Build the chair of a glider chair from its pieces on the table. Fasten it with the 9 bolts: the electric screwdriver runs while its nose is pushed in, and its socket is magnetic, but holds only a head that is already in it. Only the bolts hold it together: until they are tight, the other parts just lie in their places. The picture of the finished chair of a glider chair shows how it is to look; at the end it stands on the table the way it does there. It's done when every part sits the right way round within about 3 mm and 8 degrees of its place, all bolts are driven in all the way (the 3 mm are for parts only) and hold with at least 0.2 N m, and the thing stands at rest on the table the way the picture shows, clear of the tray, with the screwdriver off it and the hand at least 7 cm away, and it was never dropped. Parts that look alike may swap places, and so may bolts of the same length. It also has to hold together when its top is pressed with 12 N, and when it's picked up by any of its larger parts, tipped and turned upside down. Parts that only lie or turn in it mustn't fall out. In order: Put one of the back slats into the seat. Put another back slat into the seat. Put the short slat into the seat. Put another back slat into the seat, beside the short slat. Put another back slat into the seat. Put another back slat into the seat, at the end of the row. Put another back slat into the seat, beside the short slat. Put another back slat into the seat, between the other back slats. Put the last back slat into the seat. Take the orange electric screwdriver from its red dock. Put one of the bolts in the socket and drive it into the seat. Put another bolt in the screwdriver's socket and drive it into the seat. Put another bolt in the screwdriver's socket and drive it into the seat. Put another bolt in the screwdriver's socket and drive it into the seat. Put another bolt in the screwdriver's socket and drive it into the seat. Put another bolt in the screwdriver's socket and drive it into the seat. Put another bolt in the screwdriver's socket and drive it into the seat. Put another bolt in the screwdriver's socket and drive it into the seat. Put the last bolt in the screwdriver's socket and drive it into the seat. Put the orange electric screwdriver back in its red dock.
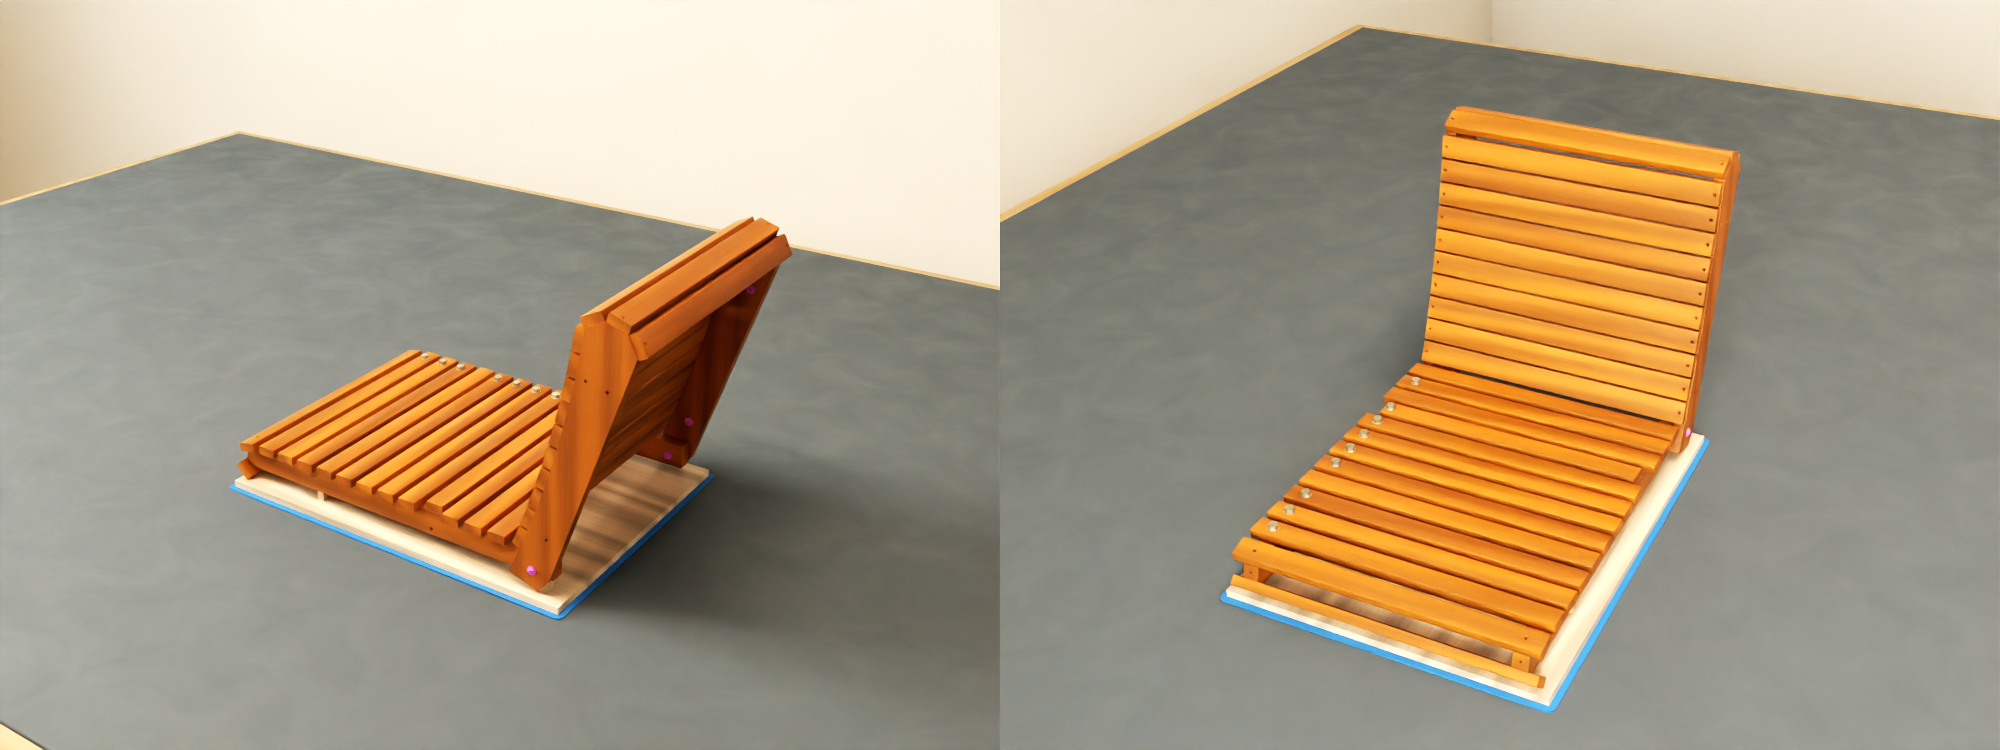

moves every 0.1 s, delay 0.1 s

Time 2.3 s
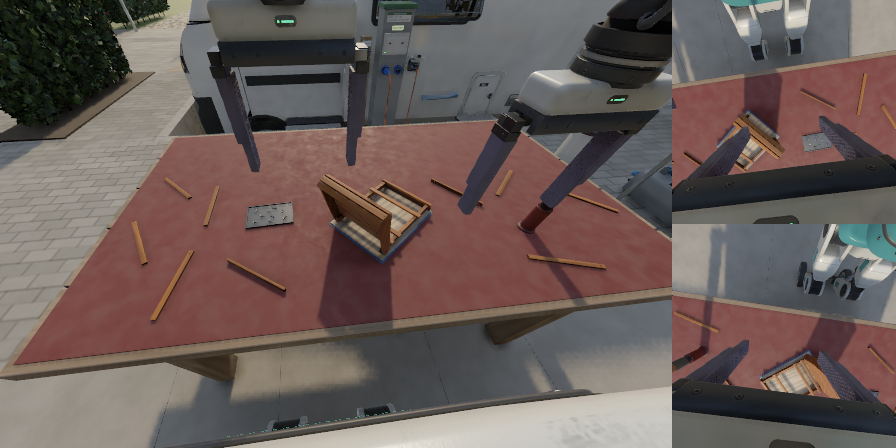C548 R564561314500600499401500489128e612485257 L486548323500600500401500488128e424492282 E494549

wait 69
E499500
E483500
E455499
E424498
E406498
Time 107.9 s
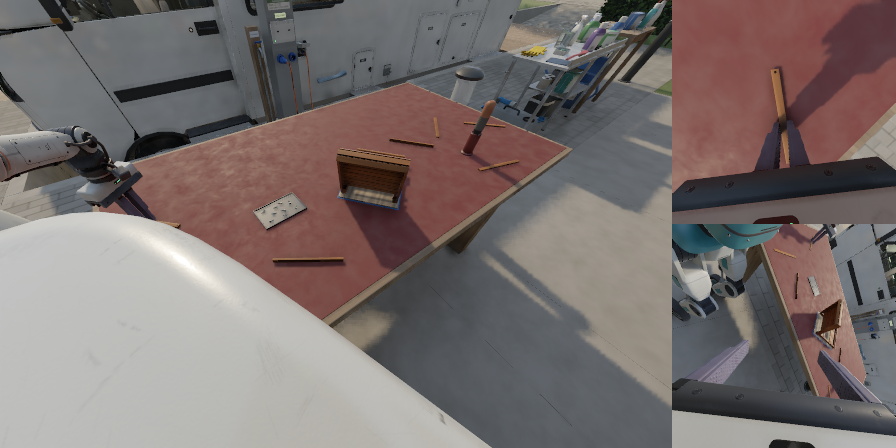C550 R598558254451567556509439579128e603515146 L352634364500600500483500401013e378540299 E535550

R481486525506507528500e511535506
R480485526504505527500 Le500498500
R479485526502503527500
R477484526500501525500e514525518
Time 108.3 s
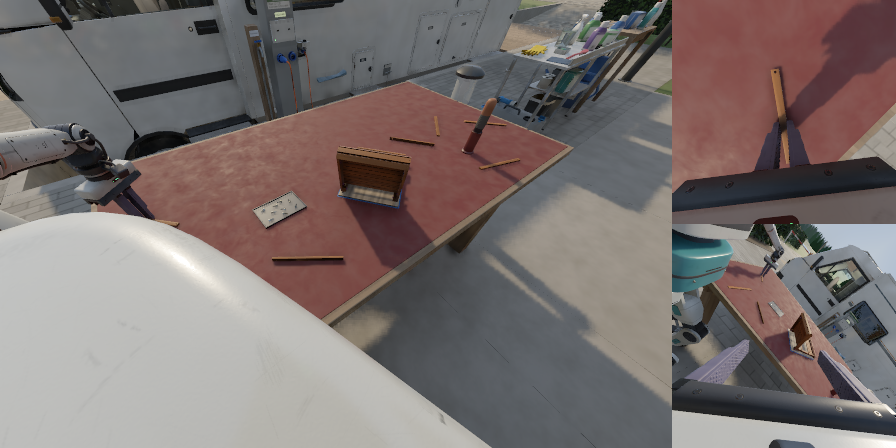C550 R590551265436538567543445571128e608528148 L352632364500600500484500401013e378539299 E535550

R476485525499499523500e513520521 Le500499499
R475486524497498521500 Le498503497
R473485525496497522500e513512527
R474488522495496518500e512501526 Le499503497
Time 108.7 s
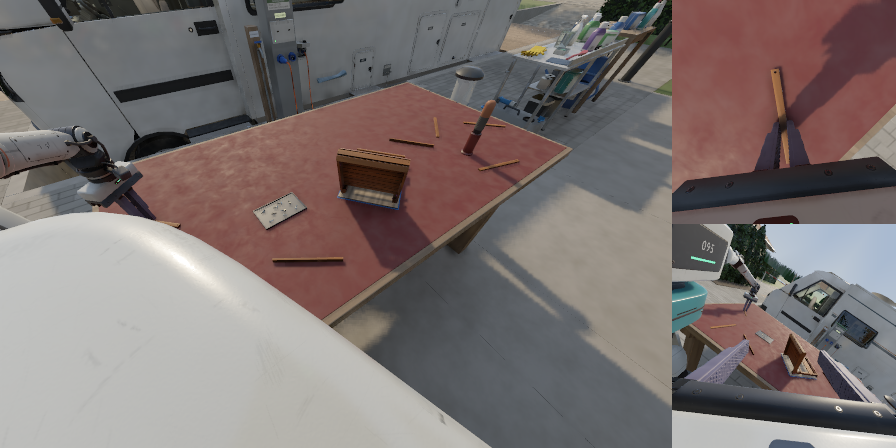C550 R580545276427515567559464572128e613539157 L352633365500600500483500401013e378538300 E535550

R478490518494496514500
R479494515493496512500e508501521
R481494514494497510500 Le499499499
R483496511494497508500e505496516
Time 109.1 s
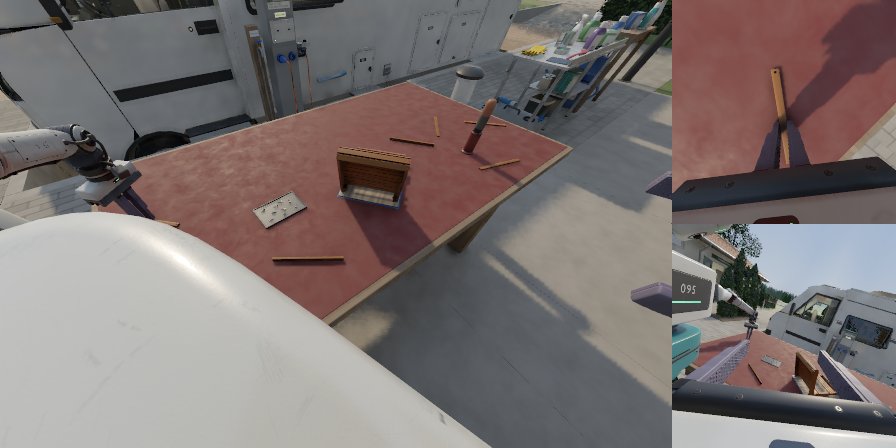C550 R568541285420502560560487579128e618541170 L352634364500600500484500401013e378539299 E535550

R486498508494497506500 Le499502497
R489497507496499504500e503492510 Le498504496
R492501505497499503500 Le496510493
R496499503498499502500 Le496510493
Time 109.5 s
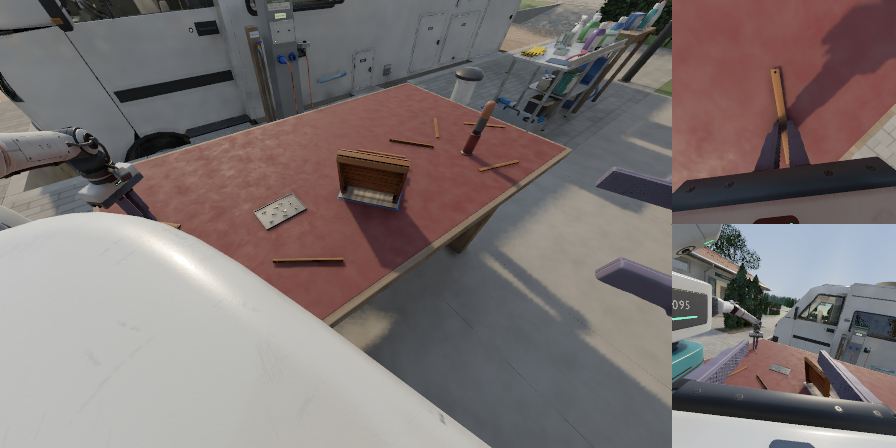C550 R563541288418500558558498582128e620540174 L352635364500600500484500401013e379538301 E535550

Re501498502
R499499500 Le498504497
Re500495499
R500501500 Le499502497
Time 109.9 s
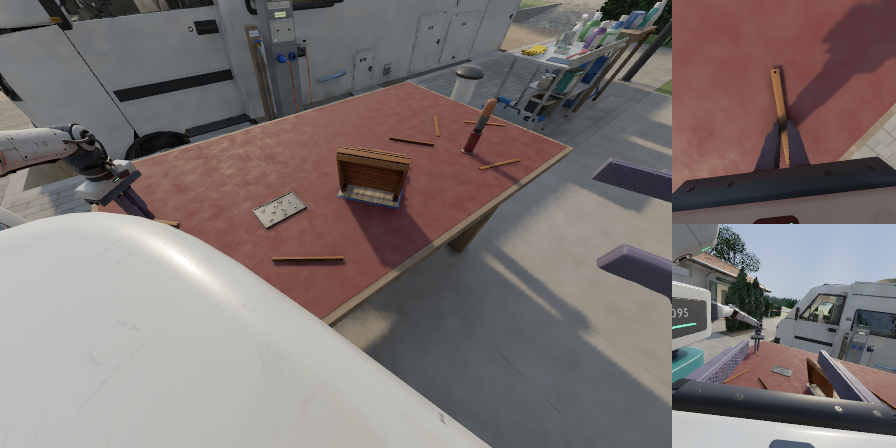C550 R562538289418500557557500582128e620538175 L352632365500600500483500401013e378538299 E535550

hold
hold
hold
hold
hold
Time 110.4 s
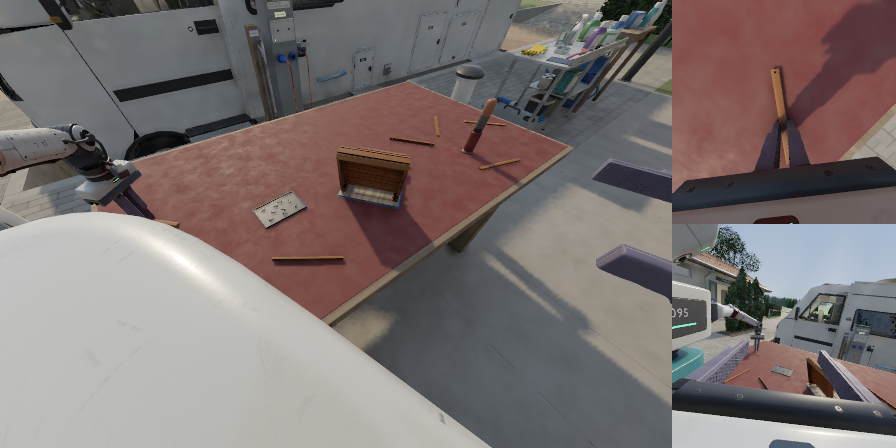C550 R562539289418500557557500582128e620537175 L352633364500600500483500401013e378538300 E535550

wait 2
R500500500500500500495
R502502498497500500500 L500499500
R506504496493500499481 L500497500
R511507492486501499500 L500493499
R515511488479502498463 L500489499
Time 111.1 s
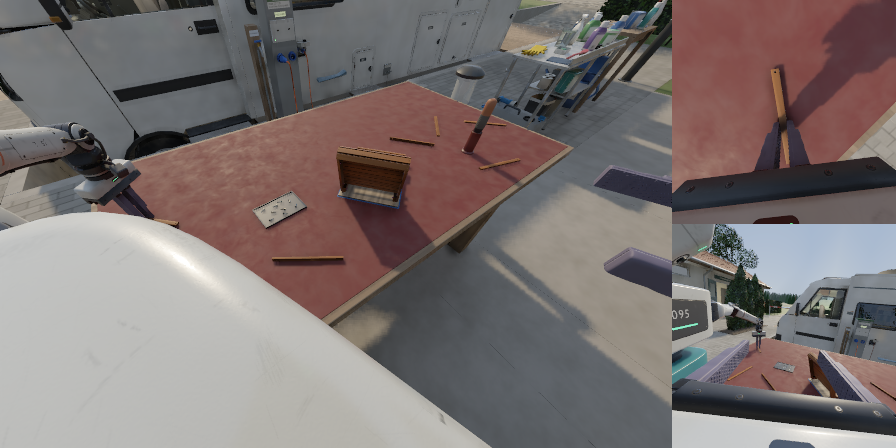C550 R564541287418507557557509581109e620535173 L352631364500600500483500401013e377538299 E535550

R519514484473503497500 L500482500
R522515481470505497480 L501475501
R525517479469508497500 L501472500
R526517478469509497481 L501473500
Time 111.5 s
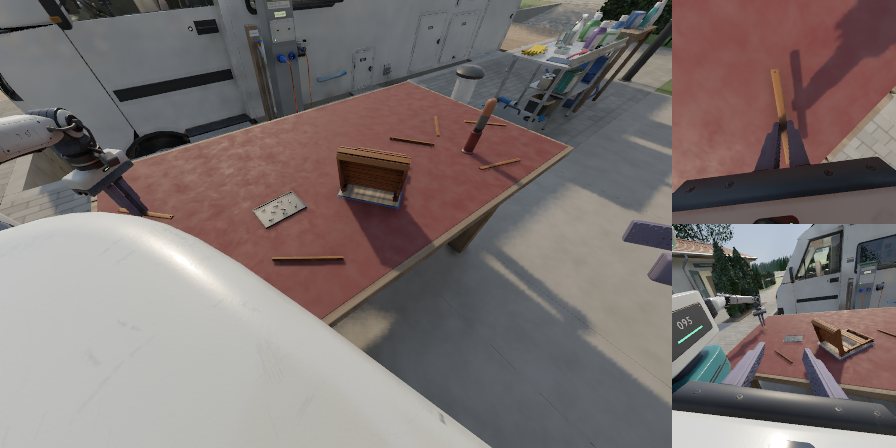C550 R572546280422530555563535569070e618532169 L352623364500600500484500401013e376537296 E535550

R526517478469511496500 L500480500
R526517479469512495485 L500488500
R525517479470514495500 L500495500
R524517479472516494496
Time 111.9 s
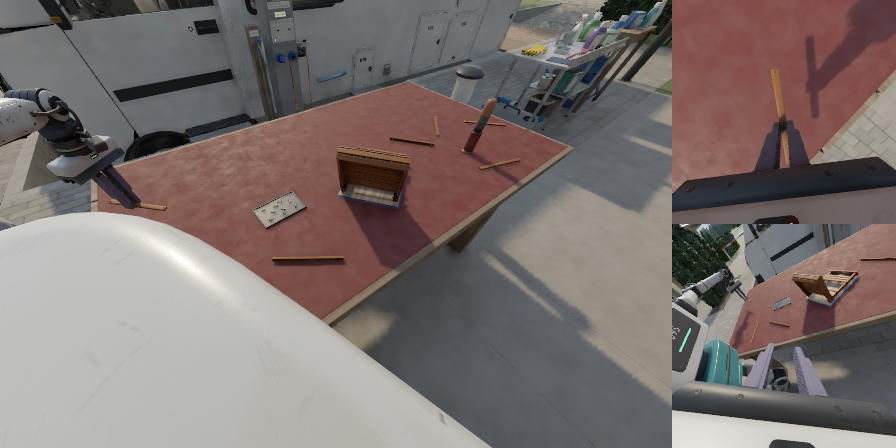C550 R585555269436562545576557530036e617529166 L352615364500600500484500401013e375536294 E535550

R525516479473518493500 L500500500
R526516479474519493500
R527516478475520492500e500490502
R527515477476521491500 Le499502498
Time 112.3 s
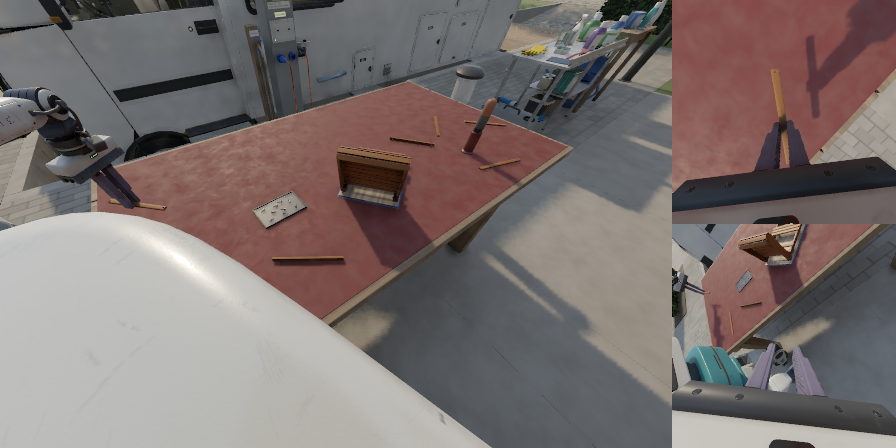C550 R596562259455583532584552485032e617527167 L352616364500600500484500401013e375536294 E535550

R527513477478522490500
R528514478480522489500
R528513479481523487500
R528513479482524486500
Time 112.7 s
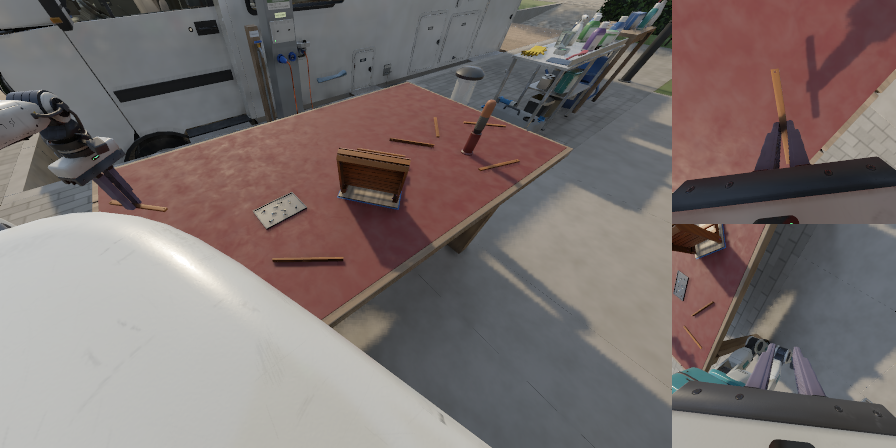C550 R608568250478596516579527444032e617525168 L352616364500600500484500401013e375537294 E535550

R526512480485523487500
R522509481489520488500
R516506486493514491500
R509504491495508494500
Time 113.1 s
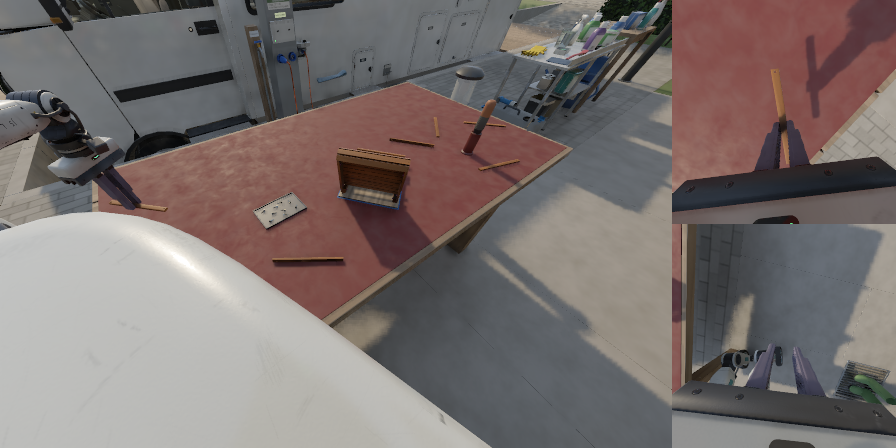C550 R617572243497600503562505422032e617524168 L352616364500600500484500401013e375537294 E535550

R504502495497504497500
hold
hold
hold
hold
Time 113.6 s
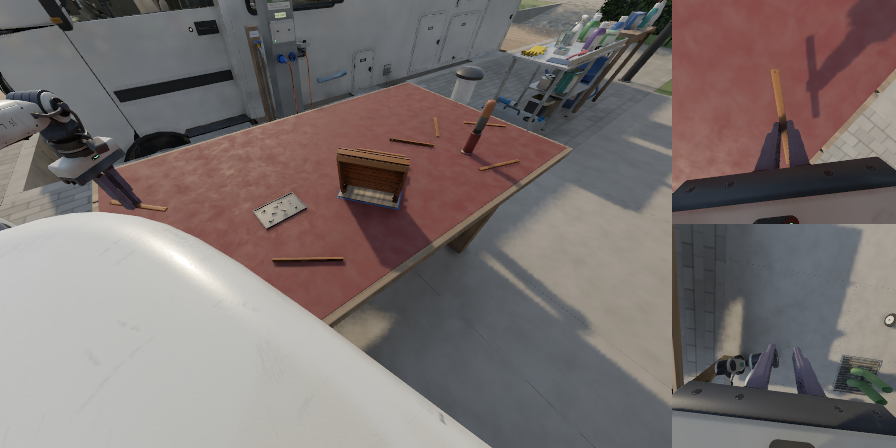C550 R619573241501600500558499419032e617524168 L352616364500600500484500401013e375537294 E535550

hold
B500500499
R501500497 L503500503 B500500491
R502500489500502500500 L512500511500502500500 B500500476
R504501479500505500500 L525500521500505501500 B500500459
R505501472500507500500 L534499527500506501500 B500500445
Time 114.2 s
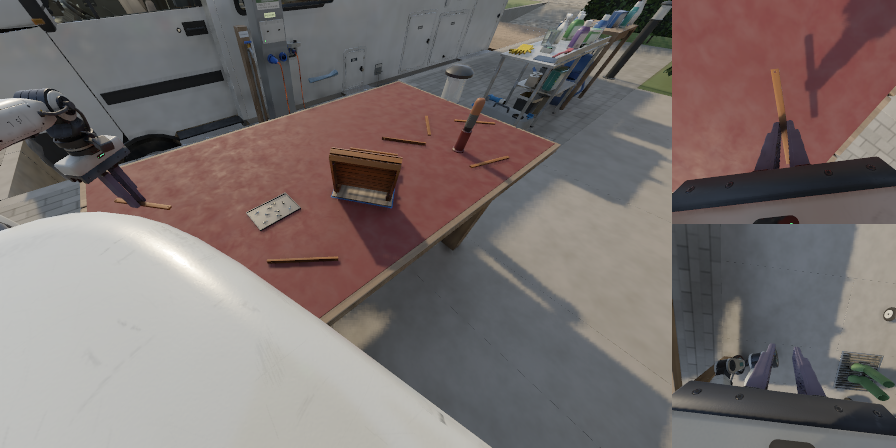C550 R620573237501600500556499417032e618525169 L356616368501600500482500402013e375537294 E535550

R504500471500506500500 L534499527500506501500 B500500437
R502500477500504500500 L527500521500505500500 B500500434
R501500487500503500500 L516500512501503500500 B500500436
R500500497 L503500503 B500500444
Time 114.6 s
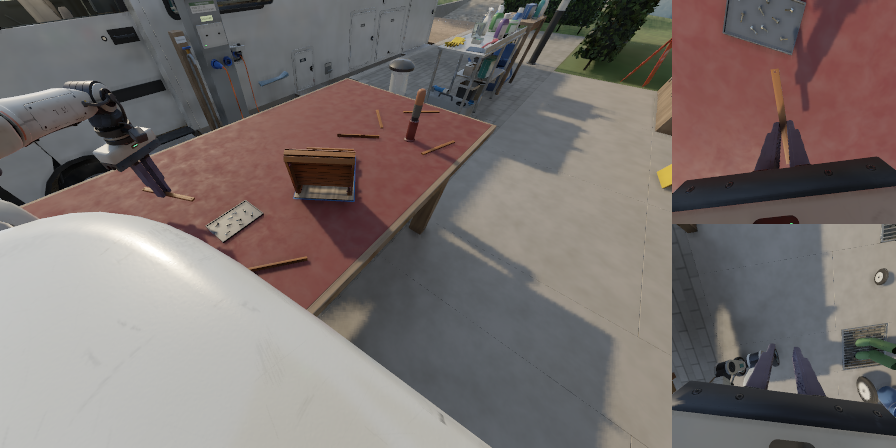C550 R621573227501600500549500413032e613530156 L369616378499600500473500404013e381536305 E535550

R499500507499498500500 L491500494501499500500 B500500456
R498500517499496500500 L479501484500496499500 B500500471
R497500526500495500500 L469501476500494499500 B500500488
R496500529500494500500 L465500472500494499500
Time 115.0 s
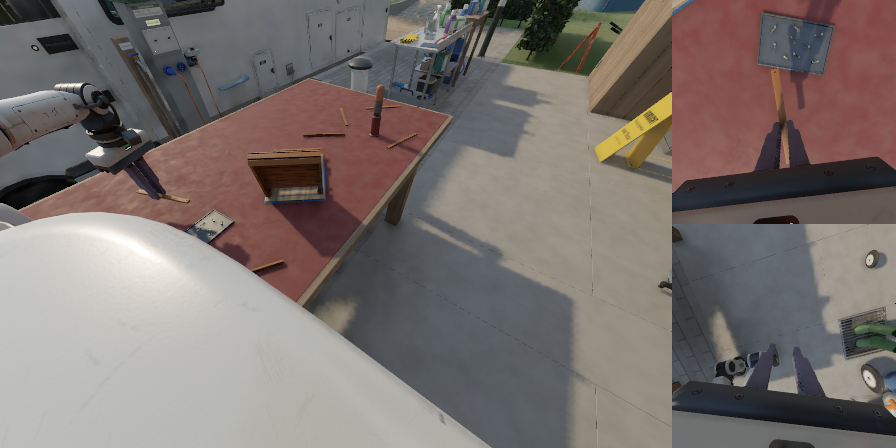C550 R620573233501600500553500415032e615528162 L361616372500600500478500402013e378536300 E535550

R496499525500494500500 L470500475500495500500e489504479
R497500516500496500500e504492513 L482500484500497500500
R499500507 L493499494e498502495
R500500502
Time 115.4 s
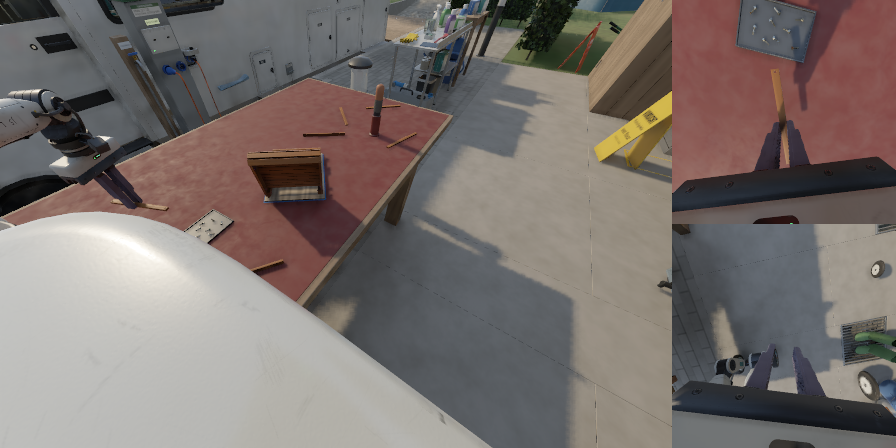C550 R619573240501600500558499419032e617525168 L353616365500600501483501401013e375537294 E535550

L499501499499499501500
hold
R500500500 L500500499500500500500
R500500501
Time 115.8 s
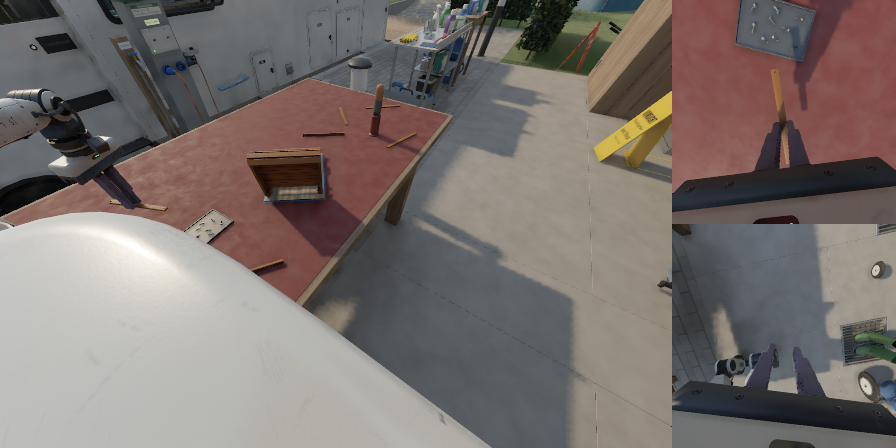C550 R619572241501600500558499419032e618524168 L353616365499600500484500401013e375537294 E535550

R500500500 L500500500500500500500
hold
hold
B503500500
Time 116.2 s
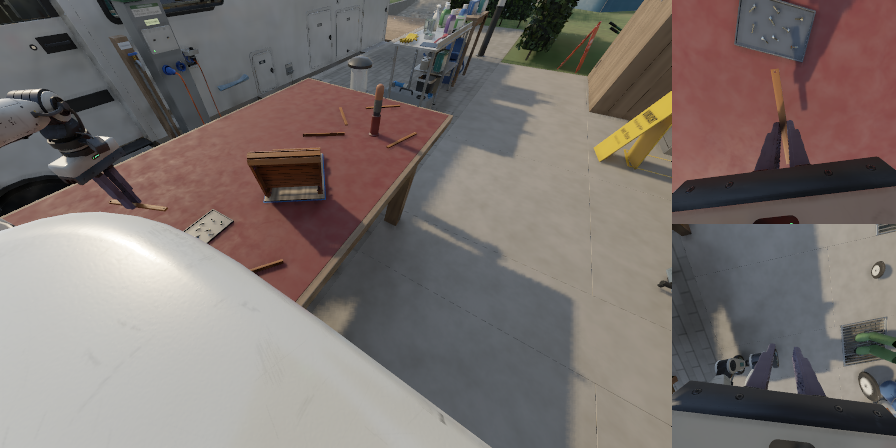C550 R619572241501600500558500419032e617524168 L353616364499600500484500401013e375537294 E535550

B509500500
B516500500
B522500500
B528500500
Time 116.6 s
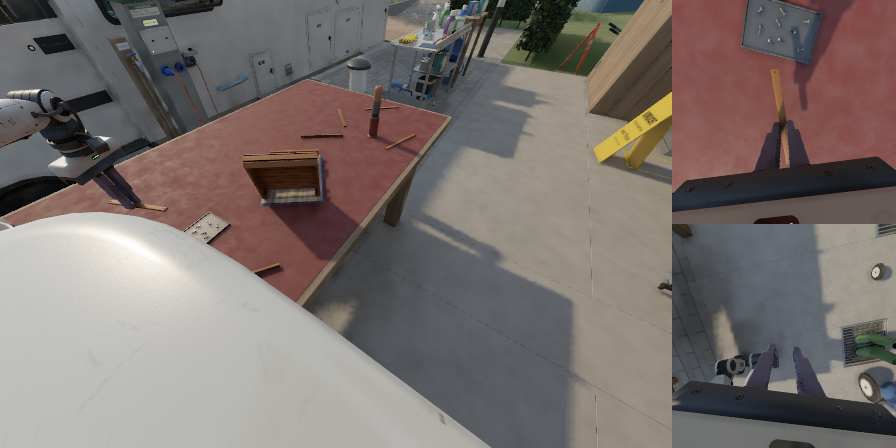C550 R619572241501600500558500419032e617524168 L353616364500600500484500401013e374537293 E535550

B533500500
B538500500
B543500500
B548500500
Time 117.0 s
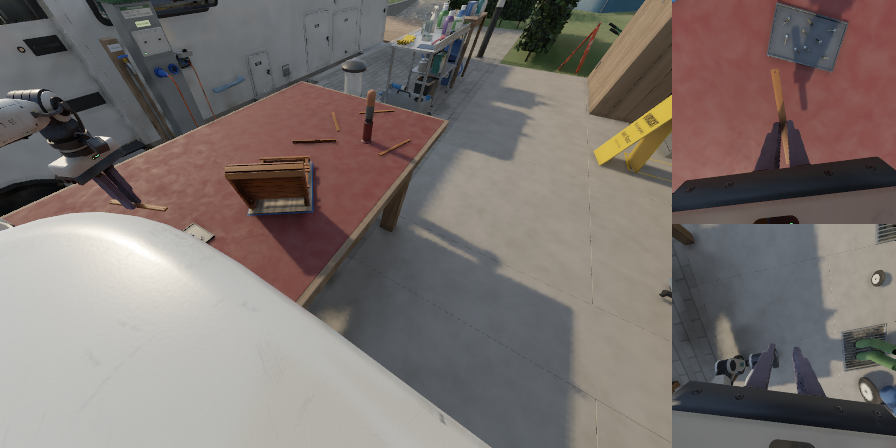C550 R619572241501600500558500419032e616524167 L353616365499600500484500401013e374537292 E535550

B553500500
B557500501
B561500501
B564500500
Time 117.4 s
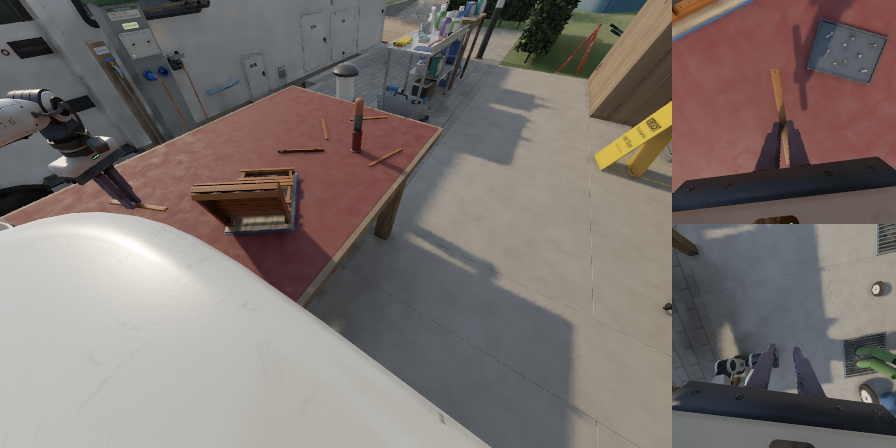C550 R619572241501600500558500419032e618524169 L353616365499600500484500401013e375537294 E535550

B566500500
B569500500
B571500500
B572500500
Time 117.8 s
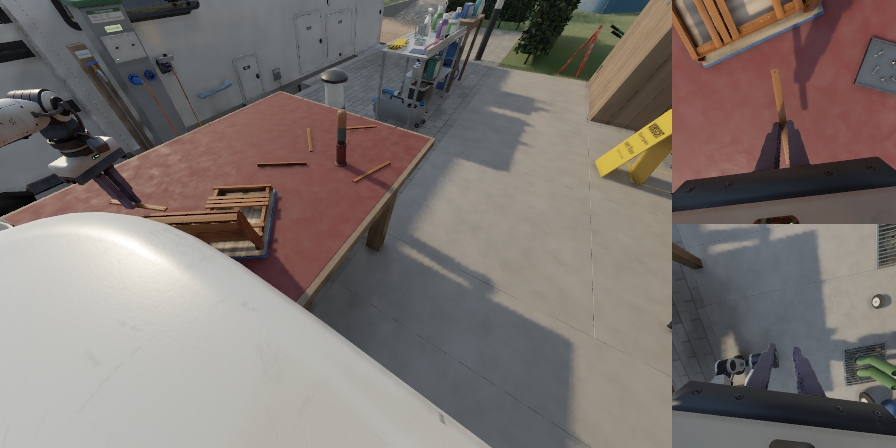C550 R619572241501600500558500419032e618524169 L353616365499600500484500401013e375537294 E535550

B573500500
B573500500
B573500501
B573500501
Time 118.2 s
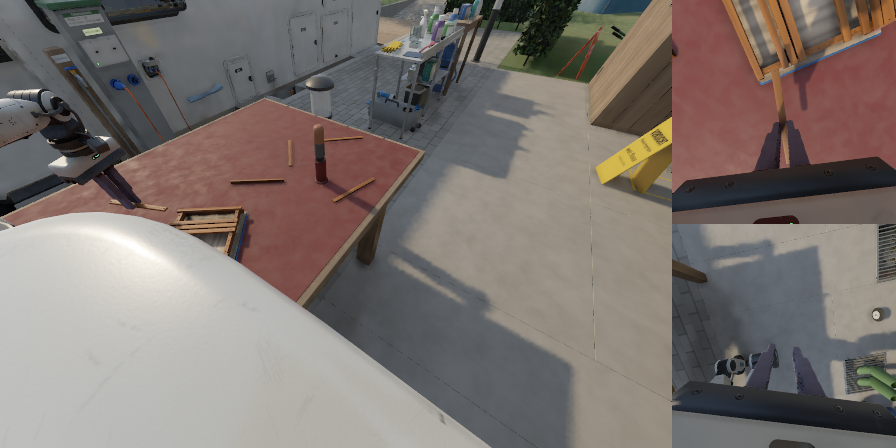C550 R619572241501600500558500419032e615524165 L353616364499600500484500401013e373537291 E535550

B572500500
B569500500
B567500500
B565500500
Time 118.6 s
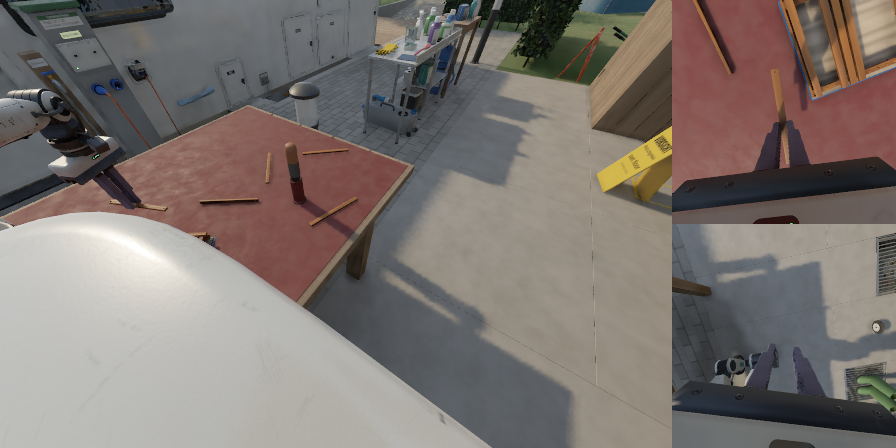C550 R619572241501600500558499419032e615524165 L352616364499600500484500401013e373537291 E535550

B562500500
B558500500
B553500500
B549500500
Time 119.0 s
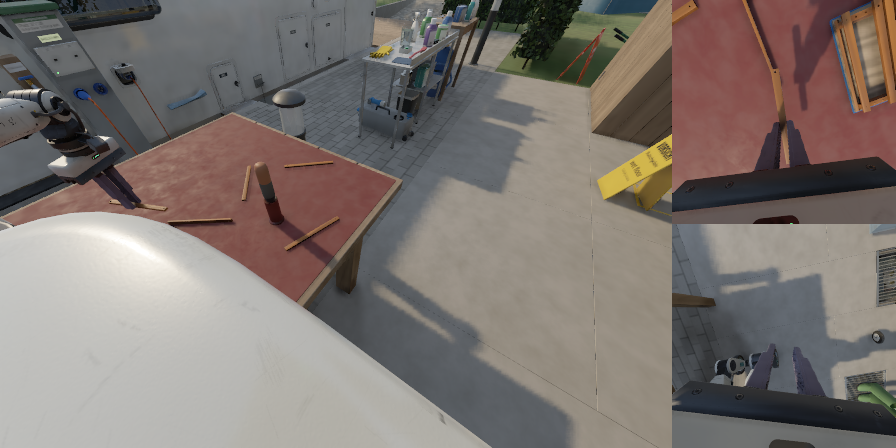C550 R619572241501600500558499419032e616524166 L352616364499600500484500401013e373537291 E535550

B545500501
B540500501
B534500500
B529500500
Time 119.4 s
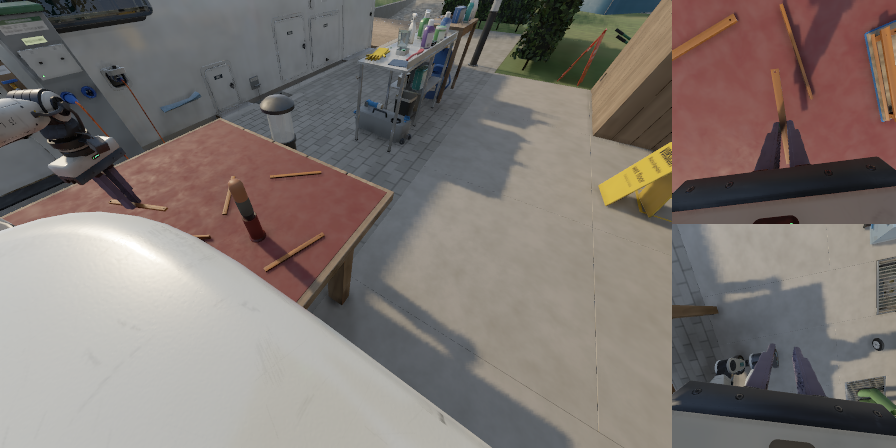C550 R619572241501600500558499419032e616524167 L352616364499600500484500401013e374536292 E535550

B523500500
B517500500
B511500500
hold
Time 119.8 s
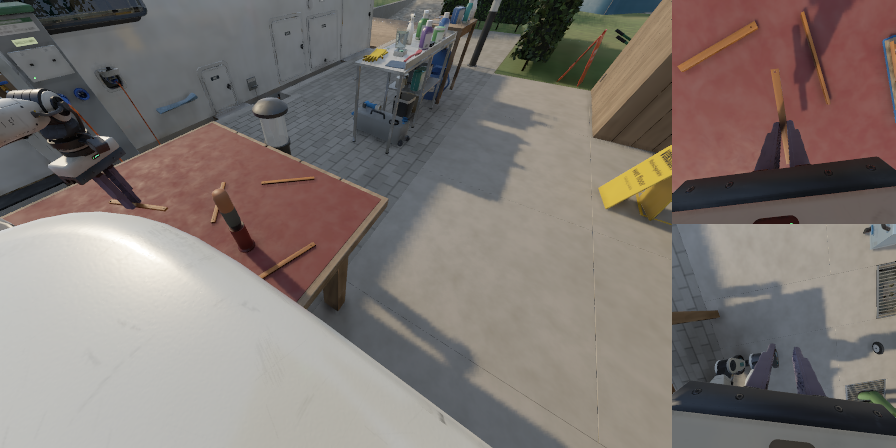C550 R619572241501600500558499419032e617524168 L352616364499600500484500401013e374536293 E535550

hold
hold
hold
hold
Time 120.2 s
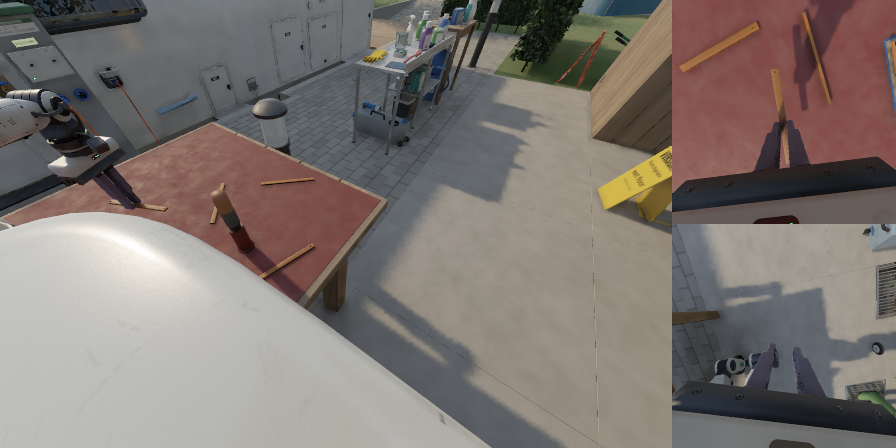C550 R619572241501600500558500419032e618524169 L353616364499600500484500401013e375537294 E535550

hold
hold
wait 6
R500500501 L499500499 B500500503
R499500503500499500500 L496500497500499500500 B500500507
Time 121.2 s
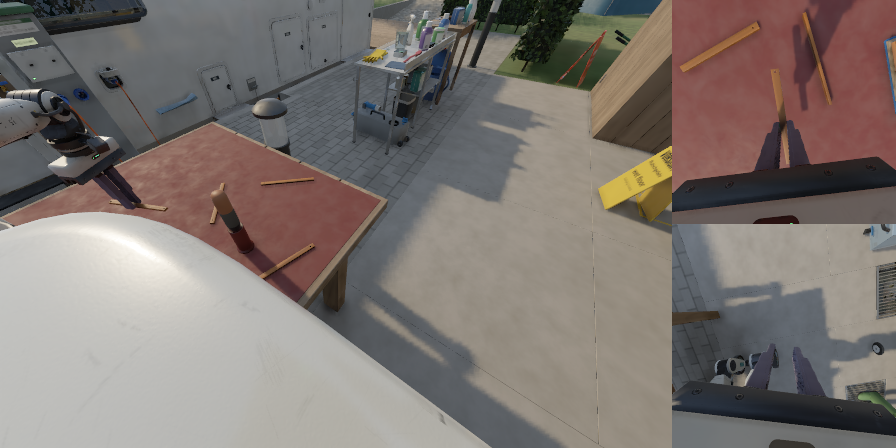C550 R619572241501600500558500419032e617524169 L352616364499600500483500401013e375537294 E535550

R499500506 L493500493 B500500512
R498500509500498500500 L490500491500498500500 B500500518
R498500511500498500500 L488500489500498500500 B500500523
R498500511500498500500 L488500489500497500500 B500500528
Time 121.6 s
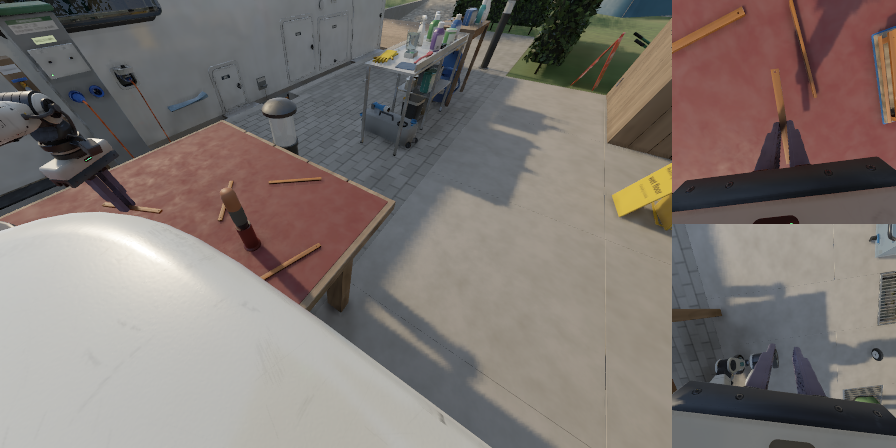C550 R618572244501600500560499420032e618523172 L348616361499600500486500401013e374536291 E535550

R498500510500498500500 L489500489 B500500533
R497500510500497500500 L489500489500498500500 B500500538
R497500511500497500500 L489500489500498500500 B500500542
R497500510 L489500489500498500500 B500500547
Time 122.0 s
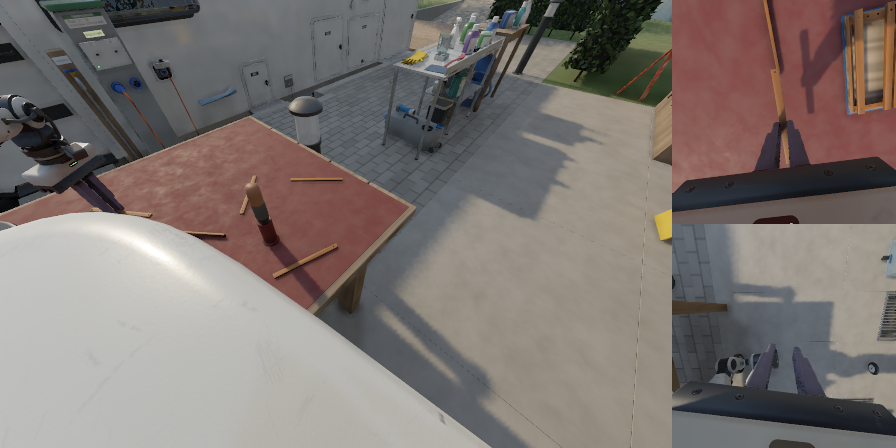C550 R617572249500600500563499423032e619522176 L344616356499600500490500401013e372536288 E535550

R498500509501498500500 L490500489500498500500 B500500551
R498500509501498500500 L490500489500497500500 B500500555
R498500509500498500500 L490500490 B500500559
R497500509500498499500 L491500491500498500500 B500500563
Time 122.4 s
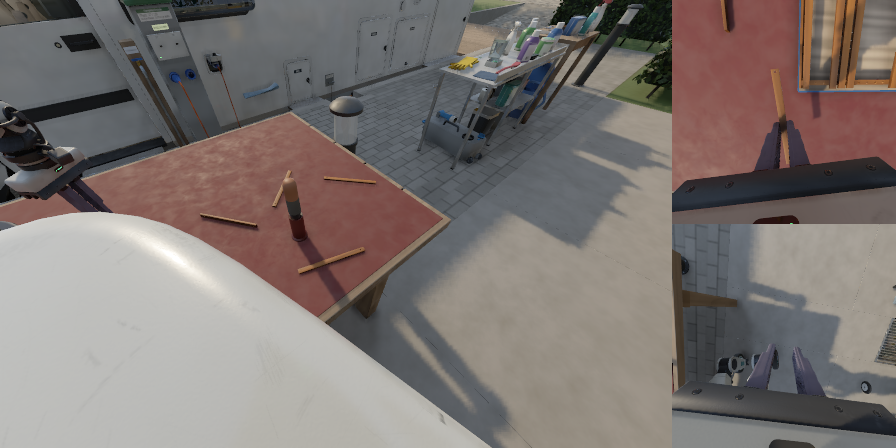C550 R616573252500600500565500424032e619521176 L340616352499600500493500400013e373536288 E535550

R497499508500498499500 L491501490500498500500 B500500567
R498499507500498500500 L492500491500498500500e498504493 B500500570
R498500507e500497506 L493500492 B500500573
R498500507500499500500 L494500493500499500500 B500500575
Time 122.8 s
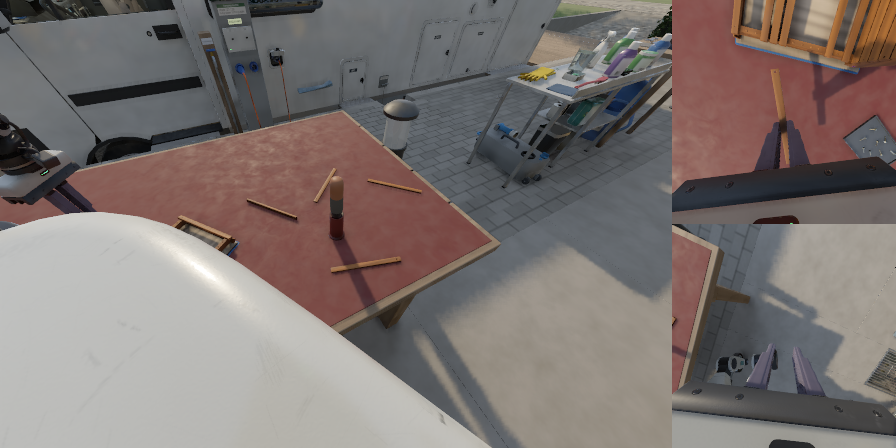C550 R616571256500600500567499426032e619519179 L336615348499600500495500400013e373535286 E535550

R498500506 L494500493500499500500 B500500578
R498501504500499500500 L495500494500499500500 B500500580
R498500504501498500500 L495500494500499500500 B500500582
R499500504 L496500495500499500500 B500500583
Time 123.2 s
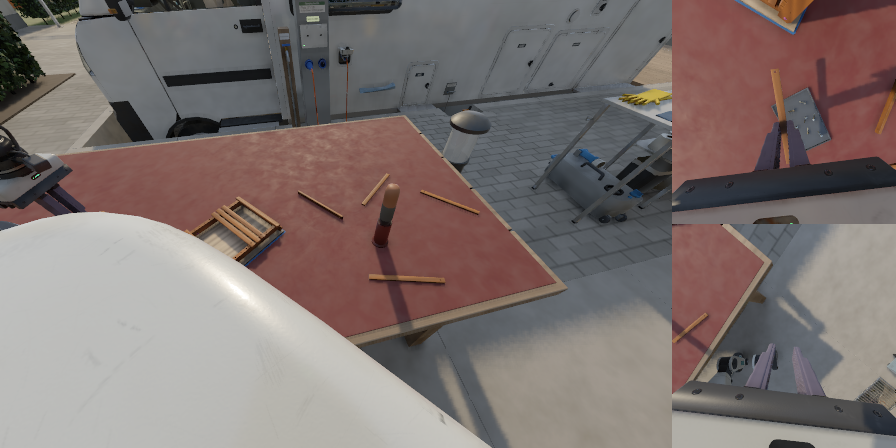C550 R615572258500600500568499427032e619519181 L334615345499600500497500400013e372536284 E535550

R499500503 L496500496500499500500 B500500584
R499500503 L497500497 B500500585
R499500503 L498500497500499500500 B500500586
R499500502500499500500 L498500497 B500500586
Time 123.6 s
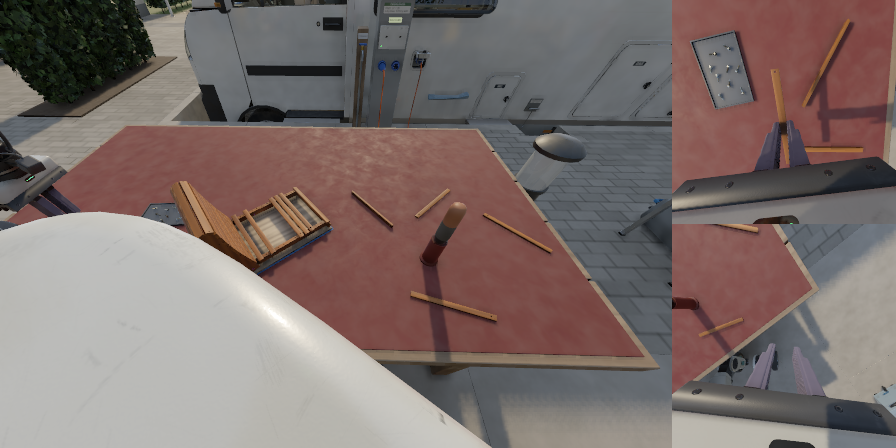C550 R614572260500600500569500428032e619518182 L332615343500600500498500400013e372536284 E535550

B500500586
B500500586
B500500585
L501500501 B500500584
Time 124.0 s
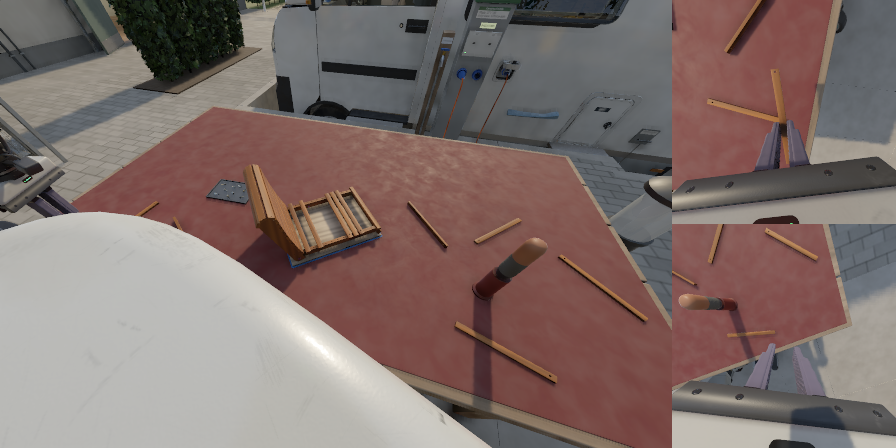C550 R614572260500600500570500428032e619518182 L332615342500600500499500400013e372536283 E535550

R501499499 L502500502 B500500583
R501500498500501499500 L502500503 B500500581
R501500497 L503500504500501500500 B500500579
R501500496500501500500 L504500504 B500500577
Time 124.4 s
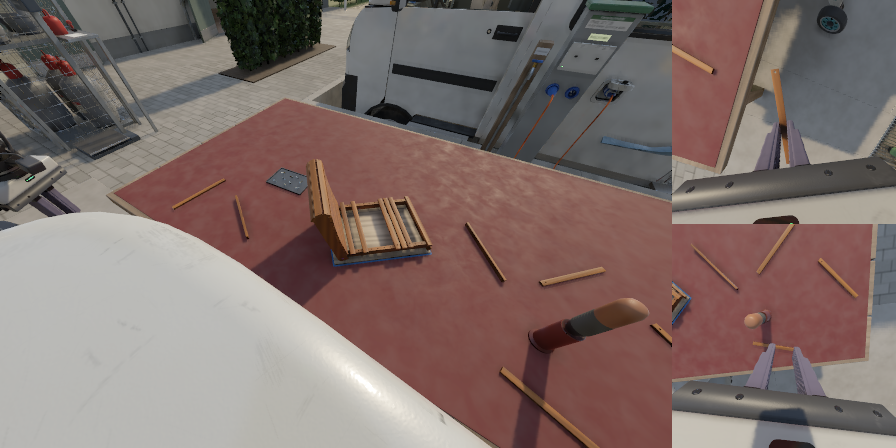C550 R614572259501600500569499428032e619518183 L333615344500600500498500400013e372536283 E535550

R502500495 L504500505500501500500 B500500575
R502500495501501500500 L504500506 B500500571
R502500495 L506500506500501500500 B500500568
R502500494500501500500 L507500507500502501500e501503503 B500500565
